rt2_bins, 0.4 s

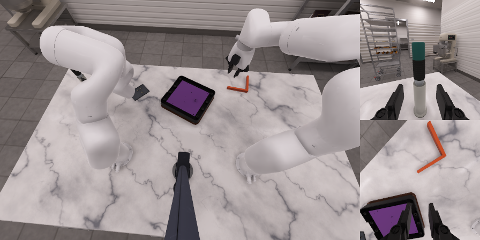R 500 -230 200, 0 1 -100, -65 -76 0, 32. L 445 559 148, 34 94 -2, 94 -34 -2, 60. Camera -98 5 787, 44 4 -90, 8 -100 0

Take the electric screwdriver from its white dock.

0 128 128 128 128 128 128 163 133 146 127 131 124 127 83
